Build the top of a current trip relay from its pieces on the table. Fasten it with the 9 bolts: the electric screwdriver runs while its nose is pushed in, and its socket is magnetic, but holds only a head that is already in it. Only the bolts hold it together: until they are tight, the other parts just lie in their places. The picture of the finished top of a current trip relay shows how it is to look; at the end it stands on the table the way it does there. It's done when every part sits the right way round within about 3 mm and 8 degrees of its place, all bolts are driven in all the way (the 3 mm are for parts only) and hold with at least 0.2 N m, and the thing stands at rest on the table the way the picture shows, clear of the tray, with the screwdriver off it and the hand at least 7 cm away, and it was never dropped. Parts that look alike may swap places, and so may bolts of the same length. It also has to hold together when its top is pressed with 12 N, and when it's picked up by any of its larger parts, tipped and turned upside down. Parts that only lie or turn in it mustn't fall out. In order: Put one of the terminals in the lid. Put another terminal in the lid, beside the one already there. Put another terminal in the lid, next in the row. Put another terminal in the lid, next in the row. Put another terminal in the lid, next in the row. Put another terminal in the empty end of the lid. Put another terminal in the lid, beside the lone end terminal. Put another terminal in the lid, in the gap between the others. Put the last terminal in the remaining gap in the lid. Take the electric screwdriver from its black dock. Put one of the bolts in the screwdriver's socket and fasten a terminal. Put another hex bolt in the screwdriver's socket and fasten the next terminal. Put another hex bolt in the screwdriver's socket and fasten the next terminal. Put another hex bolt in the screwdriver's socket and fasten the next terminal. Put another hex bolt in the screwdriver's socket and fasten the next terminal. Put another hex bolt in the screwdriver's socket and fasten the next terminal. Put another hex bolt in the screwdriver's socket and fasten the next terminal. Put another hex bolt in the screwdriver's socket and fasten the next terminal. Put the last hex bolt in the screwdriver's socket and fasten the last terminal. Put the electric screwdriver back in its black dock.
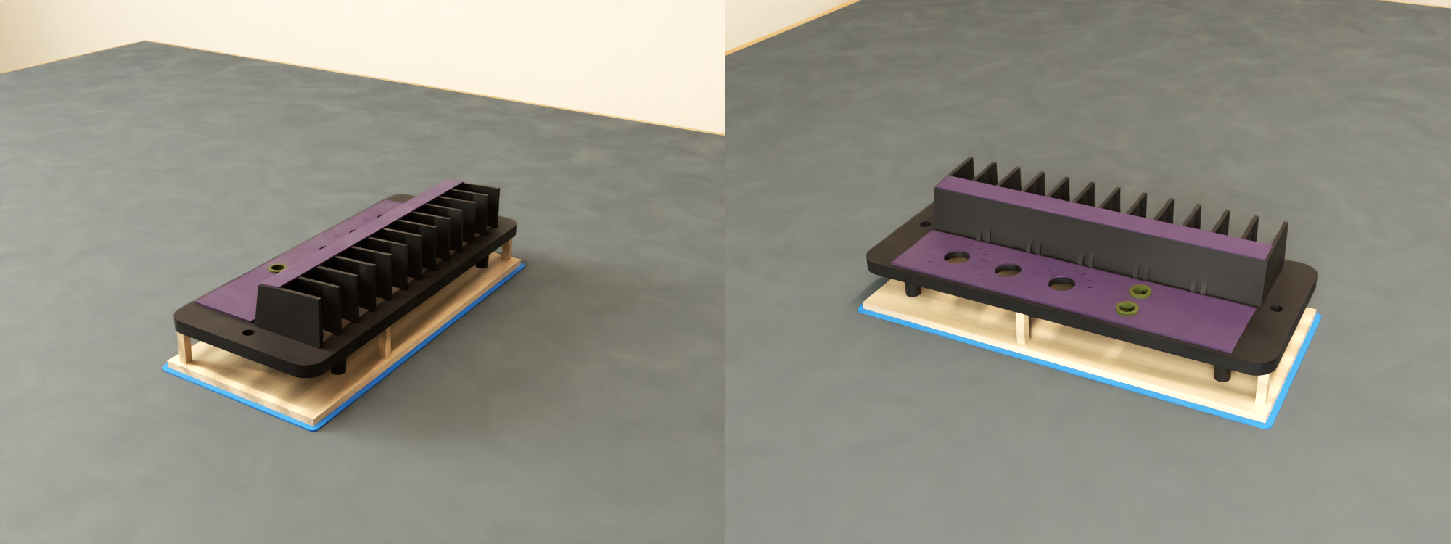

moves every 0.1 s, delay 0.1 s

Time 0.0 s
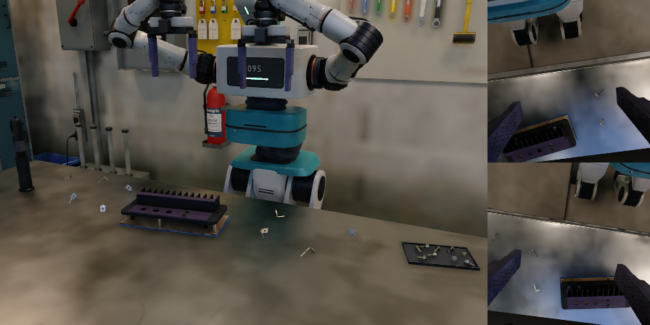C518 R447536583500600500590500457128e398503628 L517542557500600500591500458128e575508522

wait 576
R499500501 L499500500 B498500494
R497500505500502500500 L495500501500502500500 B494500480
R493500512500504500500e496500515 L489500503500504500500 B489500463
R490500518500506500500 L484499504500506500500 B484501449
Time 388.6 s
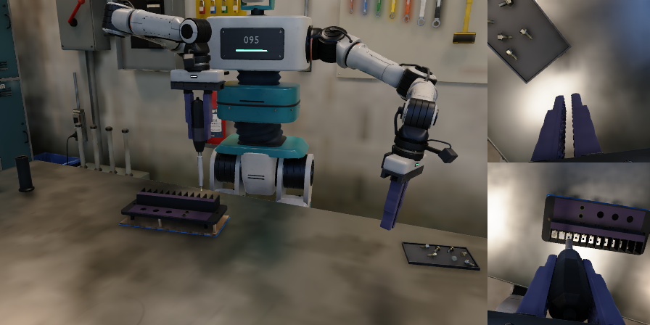C518 R473569520501600500403501526033e413494566 L589610471488599503444495417009e620536540

L532503487501470493500
L529505489500473493500
L522509492499480495500
L514511495499487497500
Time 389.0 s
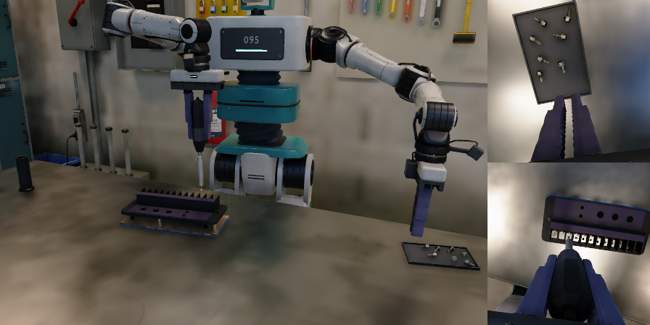C518 R473569520501600500403501526033e413494566 L602612465498600501484500401009e618536538

L506510498500493498500
L502507499
hold
hold
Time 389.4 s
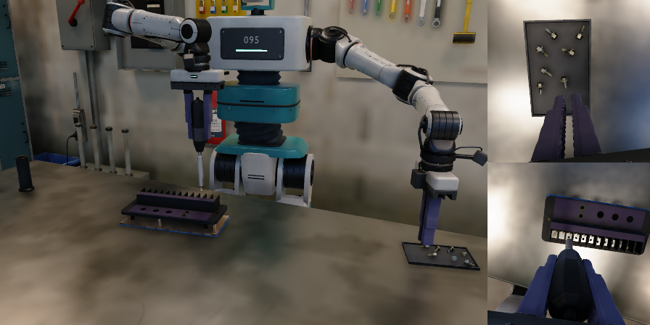C518 R473569520501600500403501526033e413494566 L605616464500600500494500400009e616537537

hold
hold
hold
hold
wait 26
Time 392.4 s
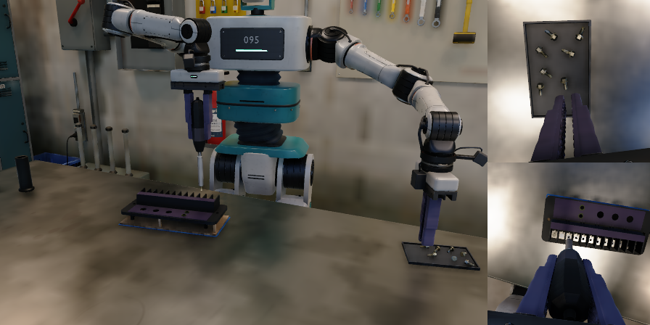C518 R473569520501600500403501526033e413494566 L605616464500600500493500400009e616537537

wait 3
L500501500
R501502500 L501503501
R501506500 L503506501
R501510501 L505509501
R501512501 L504511501
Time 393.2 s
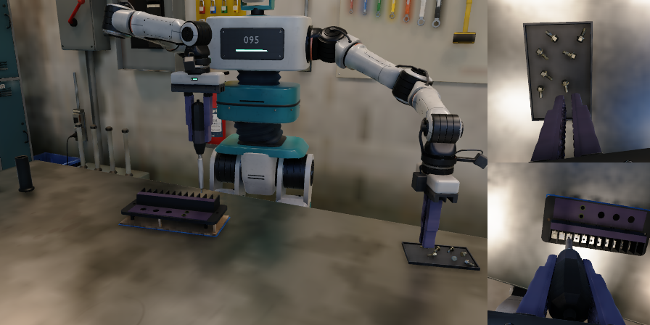C518 R473572520501600500403501526033e413495565 L606619465500600500493500400009e616538537

R500512500 L504512500500499500500
R500511500 L502512500
R500509500 L501509500
R500507500 L500506501
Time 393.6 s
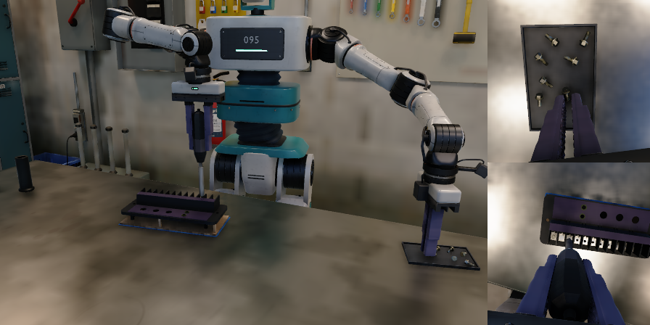C518 R473577520501600500403501526033e413498564 L607624465500600500494500400009e614540537

R500505500 L500504501
R500506501 L500503500
R500504500 L500502500
L500500500499500500491
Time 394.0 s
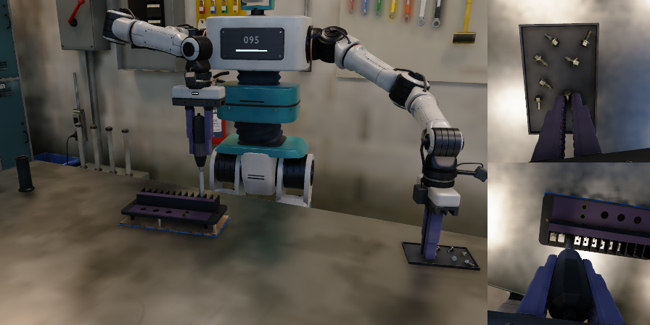C518 R473580520501600500403501526033e413499564 L607625465500600500494500400009e614540537

R499499501
L500500500500500500500
R499499499
R500499498
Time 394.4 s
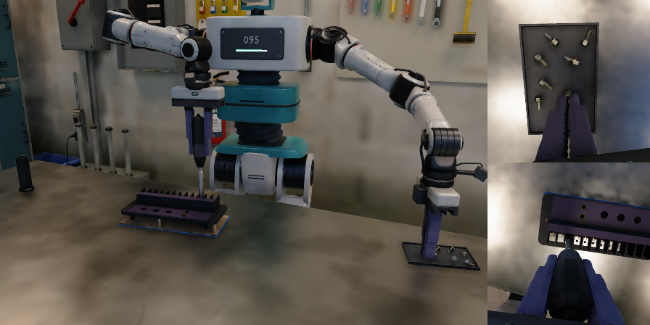C518 R473580520501600500403501526033e413499564 L607625465500600500494500400004e615540537

R502499499
R503499500
R502499502
R502499503
